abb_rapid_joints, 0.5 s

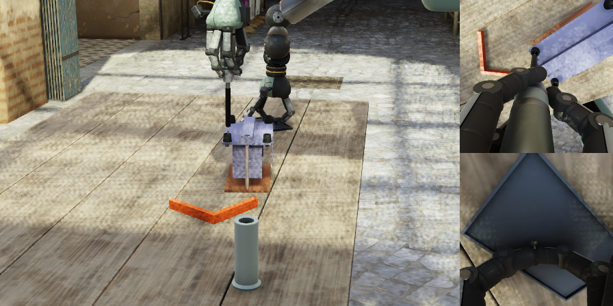R joints 52 58 -82 68 -57 -10 106, 494 -485 5, 4 -2 -100, 98 -17 4, 0, tips 0 -8 128, 23 90 139, 0 4 130, -23 98 134. L joints 108 21 -115 102 -70 13 -130, 509 93 277, -1 2 -100, -50 -87 -1, 24, tips 0 17 144, 23 1 145, 0 -25 147, -23 4 144. Torso joints 833. Camera 193 1647 568, 19 -94 -29, -98 -20 -1
T_ROB_R: MoveAbsJ [51.9,57.7,-81.7,68.4,-57.5,-10.1,106.1], vmax, fine, tool0;
T_ROB_R: g_MoveTo 0.0;
T_ROB_R: Set_thumb [0.0,-8.3,128.4];
T_ROB_R: Set_index [23.0,90.4,139.0];
T_ROB_R: Set_middle [0.0,3.9,130.3];
T_ROB_R: Set_ring [-23.0,97.5,133.7];
T_ROB_L: MoveAbsJ [108.1,21.3,-114.8,102.5,-69.7,12.6,-130.2], vmax, fine, tool0;
T_ROB_L: g_MoveTo 24.2;
T_ROB_L: Set_thumb [0.0,16.9,144.5];
T_ROB_L: Set_index [23.0,0.9,145.5];
T_ROB_L: Set_middle [0.0,-24.9,146.7];
T_ROB_L: Set_ring [-23.0,4.1,143.8];
Set_torso [833.3];

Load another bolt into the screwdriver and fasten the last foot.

T_ROB_R: MoveAbsJ [52.0,57.2,-81.8,67.4,-57.9,-9.6,105.7], vmax, fine, tool0;
T_ROB_R: Set_thumb [0.0,-6.4,127.4];
T_ROB_R: Set_index [23.0,94.3,135.5];
T_ROB_R: Set_middle [0.0,-0.2,127.5];
T_ROB_R: Set_ring [-23.0,94.7,136.4];
T_ROB_L: MoveAbsJ [107.6,20.7,-115.6,101.9,-68.7,12.2,-130.3], vmax, fine, tool0;
T_ROB_L: g_MoveTo 8.9;
T_ROB_L: Set_thumb [0.0,-1.0,136.5];
T_ROB_L: Set_index [23.0,1.0,145.8];
T_ROB_L: Set_middle [0.0,0.1,137.6];
T_ROB_L: Set_ring [-23.0,4.5,143.9];
